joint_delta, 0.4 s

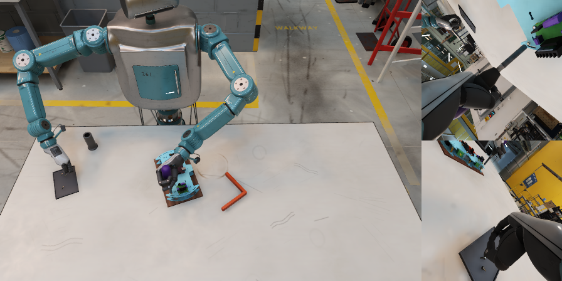R joints 65 76 -91 93 109 -19 -49, 471 -396 37, 13 -3 -99, 74 67 8, 0, tips 18 41 106, 20 53 107, 7 45 63. L joints 89 30 -115 90 -33 -33 34, 660 73 176, 99 6 -16, -3 99 15, 0, tips 36 -65 102, 20 -35 72, 5 -34 70. Torso joints 294. Base. Camera 1229 234 1148, -64 0 -77, 1 100 -1

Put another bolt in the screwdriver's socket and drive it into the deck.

R505505501507493495509500t500505498i501495497m500500500 L503500498502506502499500t497494496i502489483m500491485
